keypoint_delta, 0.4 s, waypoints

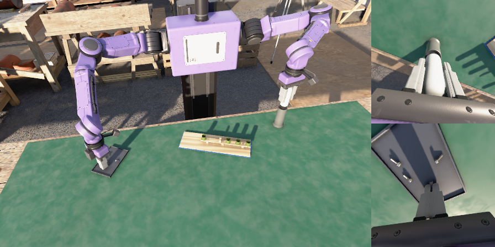R -397 760 576, -5 100 -7, 78 0 -63, 2. L 393 618 789, 0 100 0, -93 0 -37, 32. Base. Camera 779, -5 68 73, 100 7 0

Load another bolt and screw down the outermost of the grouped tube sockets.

R514465500504500497497500503 L499437500531500512472499489 B500500500
